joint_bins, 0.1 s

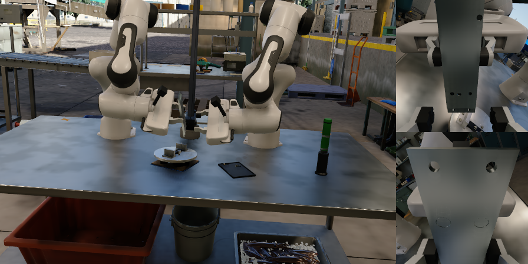R joints 47 26 -29 122 109 86 -112, 564 10 1006, -4 100 -7, 87 0 -50, 43. L joints -20 25 33 128 88 71 60, 546 72 977, -5 -100 -7, -87 0 50, 55. Camera 1883 149 1309, -96 -6 -27, -7 100 4

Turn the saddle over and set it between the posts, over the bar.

131 125 127 130 124 121 136 106 128 126 128 129 128 129 129 176
